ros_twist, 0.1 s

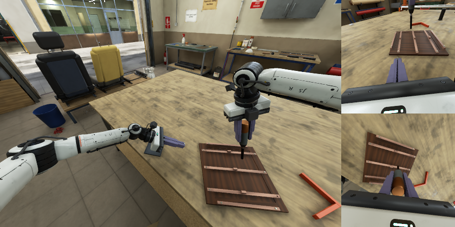R 511 -215 972, -3 -30 -95, 25 -93 28, 30. L 531 31 826, 21 -87 -45, -96 -27 6, 2. Base. Camera 155 17 1338, 77 15 -62, 20 -98 0

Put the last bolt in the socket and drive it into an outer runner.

right_twist: {linear: {x: 0.028, y: 0.205, z: 0.073}, angular: {x: 0.36, y: -0.03, z: -0.01}}
right_gripper: {position: 0.000}
left_twist: {linear: {x: -0.008, y: -0.138, z: 0.040}, angular: {x: -0.97, y: -0.43, z: -0.06}}
left_gripper: {position: 0.000}
cmd_vel: {linear: {x: 0.000, y: 0.000}, angular: {z: 0.00}}
